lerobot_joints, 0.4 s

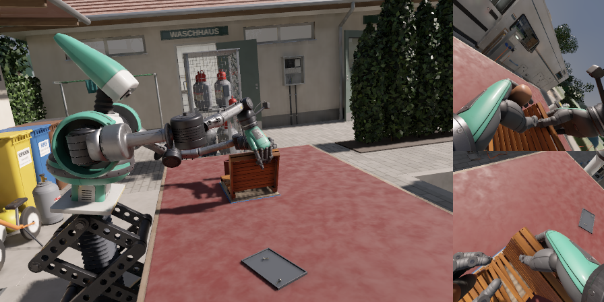R joints 104 11 -85 67 73 -93 124, 633 7 165, 3 44 -90, 41 -82 -39, 0, tips 26 46 124, 19 68 123, 4 52 126, -12 53 120, -28 103 103. L joints 54 26 -26 69 116 -50 15, 668 78 199, -14 -99 -1, -99 14 1, 26, tips 14 -22 125, 21 -63 126, 4 -63 125, -13 -63 121, -27 -65 109. Torso joints 180. Base. Camera 358 -1144 481, 12 97 -22, 99 -14 -9
{"right_j1.pos": 104.3, "right_j2.pos": 11.4, "right_j3.pos": -85.4, "right_j4.pos": 66.8, "right_j5.pos": 72.6, "right_j6.pos": -93.3, "right_j7.pos": 124.3, "right_grip.pos": 0, "right_thumb_x.pos": 25.7, "right_thumb_y.pos": 46.2, "right_thumb_z.pos": 124.0, "right_index_x.pos": 19.4, "right_index_y.pos": 68.5, "right_index_z.pos": 122.6, "right_middle_x.pos": 3.7, "right_middle_y.pos": 51.9, "right_middle_z.pos": 126.5, "right_ring_x.pos": -12.2, "right_ring_y.pos": 52.8, "right_ring_z.pos": 120.2, "right_little_x.pos": -28.2, "right_little_y.pos": 102.5, "right_little_z.pos": 103.1, "left_j1.pos": 53.8, "left_j2.pos": 26.0, "left_j3.pos": -25.8, "left_j4.pos": 69.1, "left_j5.pos": 115.9, "left_j6.pos": -49.6, "left_j7.pos": 15.5, "left_grip.pos": 27, "left_thumb_x.pos": 14.0, "left_thumb_y.pos": -21.8, "left_thumb_z.pos": 125.0, "left_index_x.pos": 20.7, "left_index_y.pos": -62.5, "left_index_z.pos": 125.6, "left_middle_x.pos": 3.9, "left_middle_y.pos": -62.6, "left_middle_z.pos": 125.1, "left_ring_x.pos": -12.8, "left_ring_y.pos": -62.9, "left_ring_z.pos": 121.4, "left_little_x.pos": -27.5, "left_little_y.pos": -64.8, "left_little_z.pos": 109.4, "t1.pos": 179.9, "forward.pos": 0.0, "left.pos": 0.0, "turn_left.pos": 0.0}

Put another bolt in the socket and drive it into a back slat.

{"right_j1.pos": 104.7, "right_j2.pos": 10.6, "right_j3.pos": -86.1, "right_j4.pos": 66.5, "right_j5.pos": 72.0, "right_j6.pos": -93.9, "right_j7.pos": 124.4, "right_grip.pos": 0, "right_thumb_x.pos": 22.2, "right_thumb_y.pos": 87.6, "right_thumb_z.pos": 96.9, "right_index_x.pos": 20.5, "right_index_y.pos": 55.5, "right_index_z.pos": 120.4, "right_middle_x.pos": 5.2, "right_middle_y.pos": 34.2, "right_middle_z.pos": 117.5, "right_ring_x.pos": -12.2, "right_ring_y.pos": 51.6, "right_ring_z.pos": 119.6, "right_little_x.pos": -28.1, "right_little_y.pos": 103.0, "right_little_z.pos": 103.1, "left_j1.pos": 54.2, "left_j2.pos": 25.9, "left_j3.pos": -27.4, "left_j4.pos": 70.5, "left_j5.pos": 113.6, "left_j6.pos": -48.0, "left_j7.pos": 16.5, "left_grip.pos": 17, "left_thumb_x.pos": 15.1, "left_thumb_y.pos": -31.5, "left_thumb_z.pos": 124.4, "left_index_x.pos": 20.8, "left_index_y.pos": -62.3, "left_index_z.pos": 124.9, "left_middle_x.pos": 3.9, "left_middle_y.pos": -62.7, "left_middle_z.pos": 125.1, "left_ring_x.pos": -12.7, "left_ring_y.pos": -63.3, "left_ring_z.pos": 121.2, "left_little_x.pos": -27.7, "left_little_y.pos": -64.7, "left_little_z.pos": 109.3, "t1.pos": 179.9, "forward.pos": -0.1, "left.pos": 0.0, "turn_left.pos": 0.0}
